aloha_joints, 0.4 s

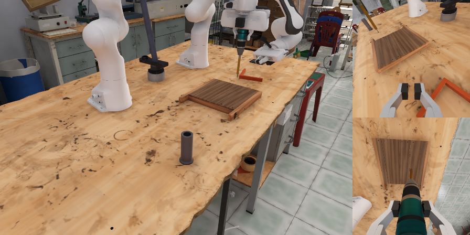R joints 21 6 21 116 -3 59 -46, 485 18 303, 1 -1 -100, 100 0 1, 35. L joints -3 27 -8 124 49 87 8, 485 295 122, -41 -82 -41, -83 52 -20, 10. Camera 935 -1072 560, -51 70 -50, 80 59 0
[-0.056, 0.472, -0.139, 2.169, 0.856, 1.511, 0.140, 0.12, 0.370, 0.097, 0.369, 2.031, -0.049, 1.023, -0.809, 0.44]

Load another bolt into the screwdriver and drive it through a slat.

[-0.062, 0.370, -0.225, 2.247, 0.583, 1.324, -0.067, 0.12, 0.305, -0.082, 0.311, 2.304, 0.019, 0.922, -0.965, 0.00]
